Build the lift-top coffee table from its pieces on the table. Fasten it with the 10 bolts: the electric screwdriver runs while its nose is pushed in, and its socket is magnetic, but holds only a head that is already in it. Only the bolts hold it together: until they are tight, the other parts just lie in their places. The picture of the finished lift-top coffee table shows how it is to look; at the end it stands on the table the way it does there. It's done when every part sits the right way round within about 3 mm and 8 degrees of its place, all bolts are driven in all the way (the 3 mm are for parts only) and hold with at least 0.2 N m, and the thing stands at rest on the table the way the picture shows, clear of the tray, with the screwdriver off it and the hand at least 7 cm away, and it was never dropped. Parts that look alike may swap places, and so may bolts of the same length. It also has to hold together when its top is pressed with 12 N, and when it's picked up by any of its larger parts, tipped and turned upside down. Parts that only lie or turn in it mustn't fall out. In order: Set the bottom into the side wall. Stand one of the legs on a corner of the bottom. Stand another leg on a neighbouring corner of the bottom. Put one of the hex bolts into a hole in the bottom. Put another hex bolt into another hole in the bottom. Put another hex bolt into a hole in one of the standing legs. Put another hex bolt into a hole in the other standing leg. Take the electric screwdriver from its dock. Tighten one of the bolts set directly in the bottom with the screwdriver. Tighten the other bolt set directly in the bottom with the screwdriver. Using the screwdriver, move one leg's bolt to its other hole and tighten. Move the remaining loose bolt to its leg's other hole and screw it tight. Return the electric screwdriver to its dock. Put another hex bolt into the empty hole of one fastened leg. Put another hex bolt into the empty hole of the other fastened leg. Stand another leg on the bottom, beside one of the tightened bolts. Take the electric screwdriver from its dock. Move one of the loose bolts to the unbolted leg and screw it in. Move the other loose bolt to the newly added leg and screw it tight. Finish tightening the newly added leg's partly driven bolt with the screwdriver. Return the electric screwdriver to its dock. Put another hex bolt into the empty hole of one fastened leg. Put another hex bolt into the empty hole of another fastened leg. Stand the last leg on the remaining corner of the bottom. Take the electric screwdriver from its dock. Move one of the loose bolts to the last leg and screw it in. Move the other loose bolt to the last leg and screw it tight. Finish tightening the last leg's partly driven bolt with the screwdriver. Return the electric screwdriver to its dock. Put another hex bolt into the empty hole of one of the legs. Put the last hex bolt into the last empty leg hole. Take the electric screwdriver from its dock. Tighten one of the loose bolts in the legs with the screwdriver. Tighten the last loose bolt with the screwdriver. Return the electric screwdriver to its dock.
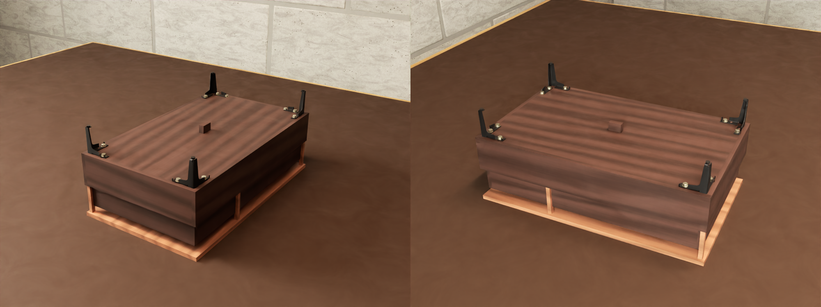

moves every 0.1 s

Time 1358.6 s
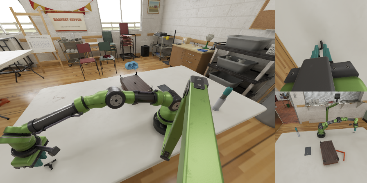C537 R395627287473596497487499599016e480562322

R498510501
hold
hold
hold
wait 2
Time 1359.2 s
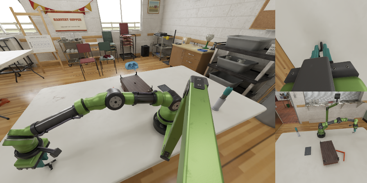C537 R394630288473596497487499599016e480563322

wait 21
R499503500499500501500
R496508500
R495513500499500501500
R494516499
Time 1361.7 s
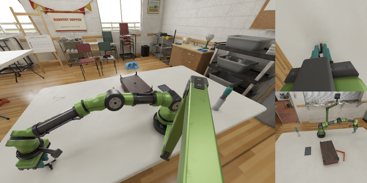C537 R393633287471596496487500599016e479565322

R495515499
R496512499
R497507500
hold
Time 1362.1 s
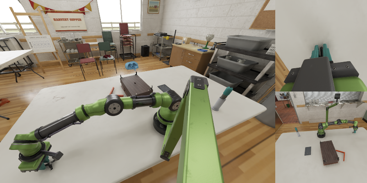C537 R391638287471596496487501599016e478571321

R500500500499500501484
hold
R500500500500500500500
hold
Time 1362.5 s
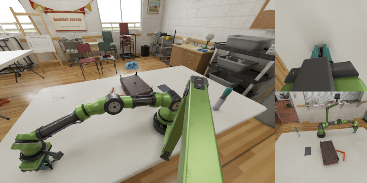C537 R391638287470595495487501599016e478570321

hold
hold
hold
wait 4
Re502499496
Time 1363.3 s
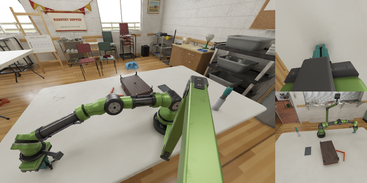C537 R391638287471595495487501599009e478570321

hold
hold
hold
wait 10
R500493501
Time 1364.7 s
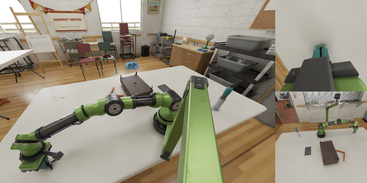C537 R391638287471595495487501599009e478570320

R501482501
R504474509502498499500
R510474521505494498500
R515475533507491497500
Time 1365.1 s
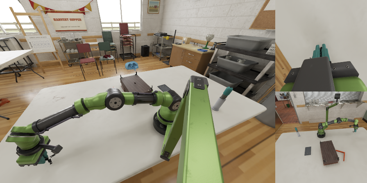C537 R393629292472596497483498598009e480561323

R518474540508490497500
R519475543508490496500
R521477543508490495500
R523479543508490494500
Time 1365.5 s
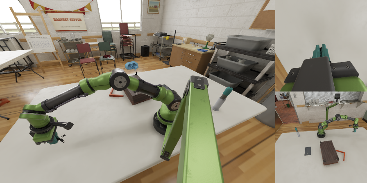C537 R400620307476597503469489595009e486545332

R526481544508490494500
R528482544507491494500
R528484543506492494500
R528485542506493493500
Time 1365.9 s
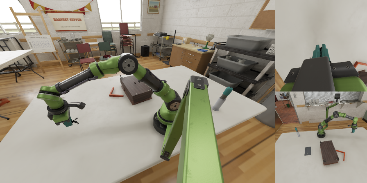C537 R413611328483598511454482587009e495532340

R530486542505493493500
R531486542503494493500
R530485541502495493500
R531486541502495493500
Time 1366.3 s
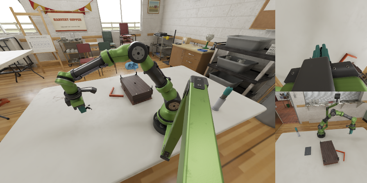C537 R426604345492599515444483581009e504524347

R533487541501495494500
R534489540499496494500
R535490538498497495500
R535492537497498495500
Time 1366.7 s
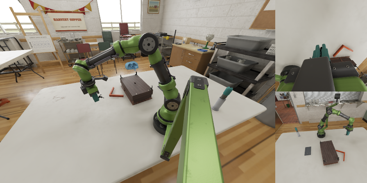C537 R441599362499599513438489578009e516518352

R536494536496498496500
R536495535495498498500
R535496534494498499500
R536498533493499500500
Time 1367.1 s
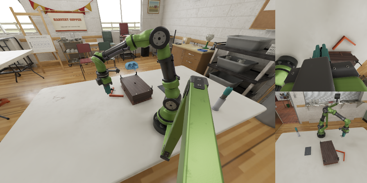C537 R454597376501600507436495576009e527513355

R538499532492499501500
R538500531492499503500
R538502530492500505500
R538505529492500507500
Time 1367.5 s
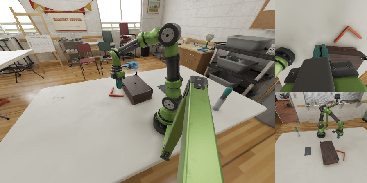C537 R473597391497600494435503576009e536511355

R538508528492500509500
R537512526492500510500
R535515524493500510500
R527518518495500508500
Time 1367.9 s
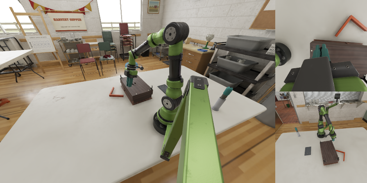C537 R489602402482597482435502576009e541511357

R514521510497500504500
R505518503
R501509501500500500500
hold
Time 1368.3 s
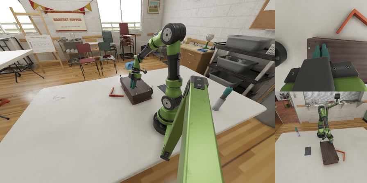C537 R493609405478595479435502576009e540511361

hold
hold
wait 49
R500502500
R501507499499500500500
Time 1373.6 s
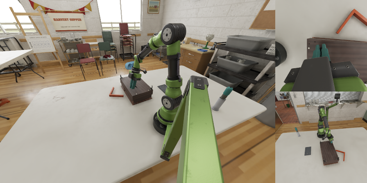C537 R492609405478595479435501576009e540511361

R501510499
R500510500
R500508500
hold
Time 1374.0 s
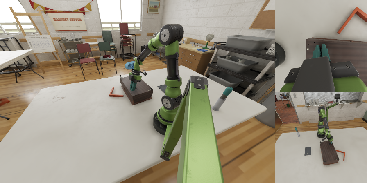C537 R493613404478595478435502576009e538512363

hold
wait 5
R500500500500500500514
R500500500500500500506
hold
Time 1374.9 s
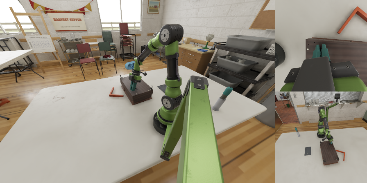C537 R493613405478595479435502576010e538512363

hold
hold
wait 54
R501492501
R503482503
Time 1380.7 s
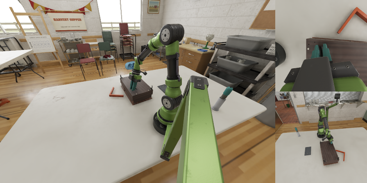C537 R493612405478595478435502576015e539512363

R503474504503500497500
R501469502506500492500
R500470500512499486500
R500473499517499480500
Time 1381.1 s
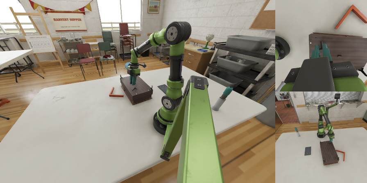C537 R494600406489599488435502576015e542510355

R500478499520500476500
R499484500521500476500
R499489500522500476500
R499493500522500476500
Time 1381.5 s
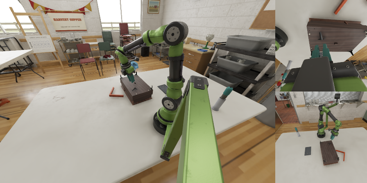C537 R493592405529593522435502576015e540510353

R499497500522499476500
R499501500521499476504
R498505499521500476500
R498508498521500476500
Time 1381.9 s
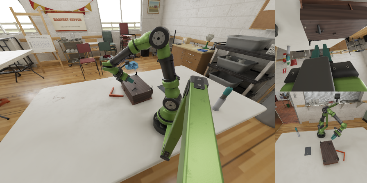C537 R493593405558566548435501576015e526514356

R497512498521499475500
R496516497521499475504
R496521496520500477504
R496525497519500480504
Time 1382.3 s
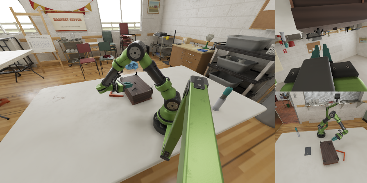C537 R491601403574525562435501576016e503526357

R496524497515499483504e457541496
R496521497511499487497
R498514498507500492500
hold
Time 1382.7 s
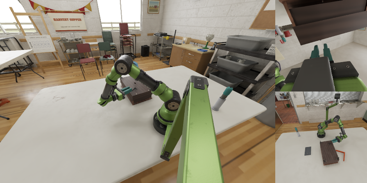C537 R490608402576503565435500576019e488541355

hold
hold
hold
hold
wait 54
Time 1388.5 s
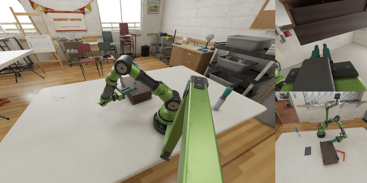C537 R490608402576503565435500576016e488541355

R502503502
R505508504500501499500
R508509506
R509507507
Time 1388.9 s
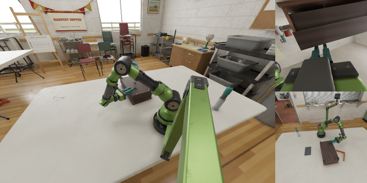C537 R492611404577502564436501577016e487543357

R509504507
R507501506
R504500504
R502500502500500500484
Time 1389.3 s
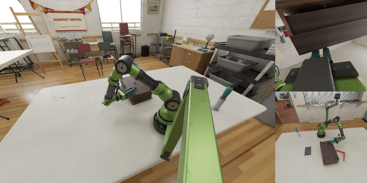C537 R495612406577502564436501577016e488543359

hold
hold
hold
hold
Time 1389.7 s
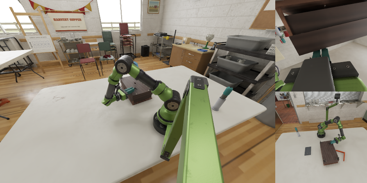C537 R495612406577502564436501577010e488543359

hold
hold
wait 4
Re493503467
hold
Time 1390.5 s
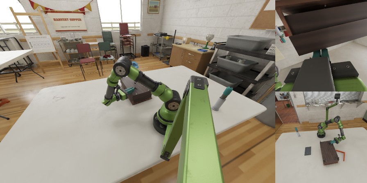C537 R495612406577502564436501577008e487543354

hold
hold
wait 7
R500498500
R500488500
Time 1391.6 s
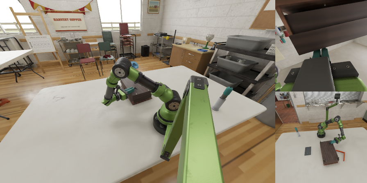C537 R495611406577502564436501577008e486543351

R500477501501500502500
R501467500504501508500
R502460500508501515500
R503456499512502521500
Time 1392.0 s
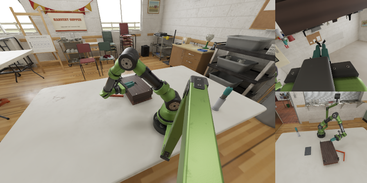C537 R495598406576508564437489577008e495532348

R505455498514503526500
R506460497515504528500
R505466497516506529500
R505473497516508530500
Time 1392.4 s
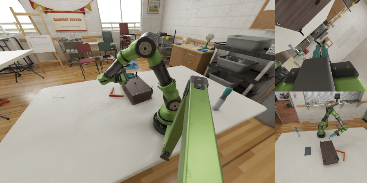C537 R498579405573527563459444572008e513519346

R504479496515508530500
R503484496514509529500
R502487495514511529500
R501492494513512530500
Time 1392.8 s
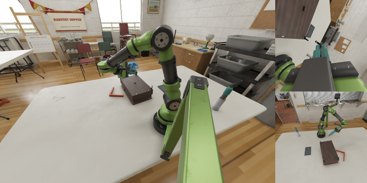C537 R499572403566545561500420560008e526513346

R501496494512513529500
R500500493512514529500
R499504492511515529500
R499508492510516529500
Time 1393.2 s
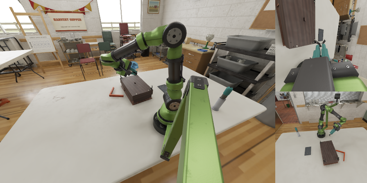C537 R499573400555561557546421540008e536510346

R499510492509517529500
R498513491509518528500
R497516491508519528500
R496520491507520528500
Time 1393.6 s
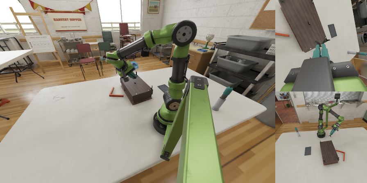C537 R498579396541574553582445513008e543509346

R495524491505520528500
R495529491504521527500
R495534490504521527500
R495537490503521526500
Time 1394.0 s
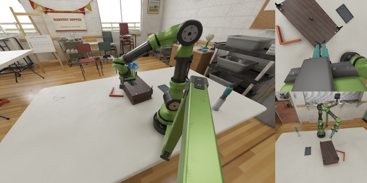C537 R496591393527583549596477486008e548509346

R495537490502519523500
R497533494501512515500
R498526497500505506500
R499514500500502502500
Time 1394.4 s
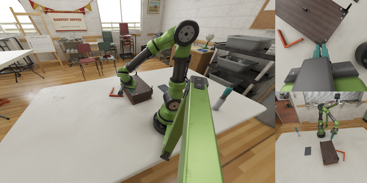C537 R495606390517587546595499468008e545509346

R500505500
hold
hold
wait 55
R500504500500499501500
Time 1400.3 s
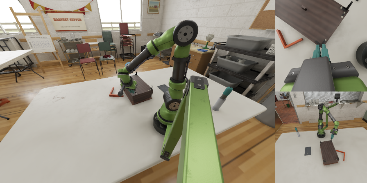C537 R495606390516587546594500467008e544509346

R500508501501498501500
R500510501
R500509500
R500506500500500501500
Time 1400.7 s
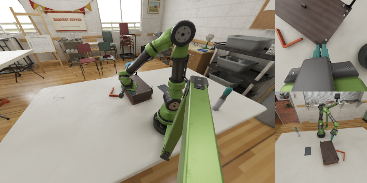C537 R495610390515587547595501469008e542509346

hold
R500500500
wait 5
R500500500500500500515
R500500500500500500507
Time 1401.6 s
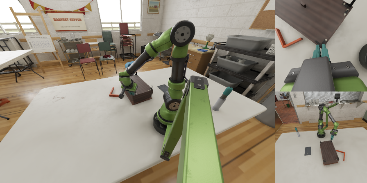C537 R495611390514587547595502469008e542509346

R500499500
hold
hold
hold
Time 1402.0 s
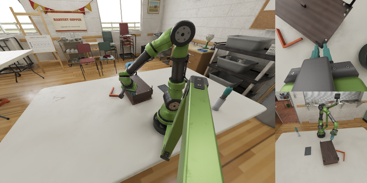C537 R495610390514587547595502469015e542509346

hold
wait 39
R500499500
R499491497
R498481494
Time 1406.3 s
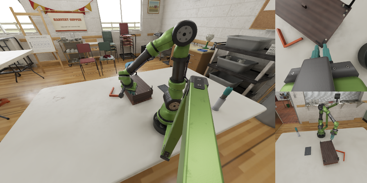C537 R494609390514587547595502469015e544509346

R499471495499504501500
R501465499499510503500
R502463501498520506500
R503465502496527508500
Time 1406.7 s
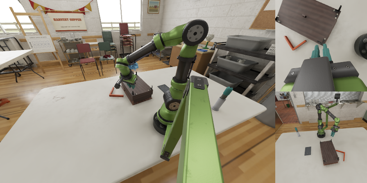C537 R495593388517589542586507450015e552509346

R503472503496530508500
R503480503496531508500
R503488502496531508500
R503494502496531508500
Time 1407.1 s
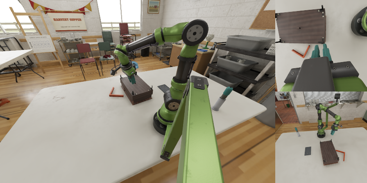C537 R496585389522594527554511416015e552509346

R502500502496531507500
R502506502495531507500
R502512502495531507500
R501518501495530507500
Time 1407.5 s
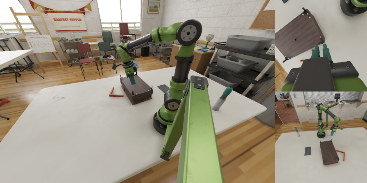C537 R497587390521597512514509401015e549509347

R501524501496529506500
R501527501496526505500
R501527501496521505500
R500524501497516504500
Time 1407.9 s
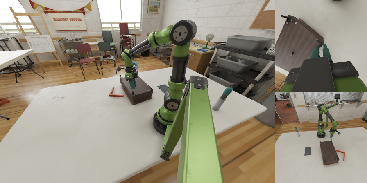C537 R497600391514599497473501404015e545509348

R500514501498509502500
hold
hold
hold
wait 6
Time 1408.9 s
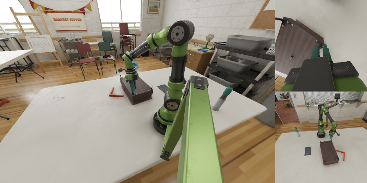C537 R497602391513599496468500405015e543509349

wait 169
R500502500
R501509499
R501515499
R501516499
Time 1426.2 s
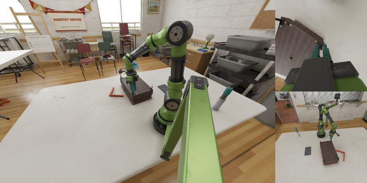C537 R497605390513599496468500405015e541510350

R501513499
hold
R501502500500500500485
hold
